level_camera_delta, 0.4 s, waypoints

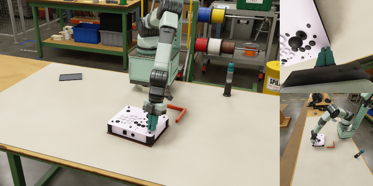R 56 749 1147, -12 97 -20, 79 -2 -61, 6. Camera 829, 0 45 89, 100 0 0

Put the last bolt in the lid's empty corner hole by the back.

R498502500500500500494
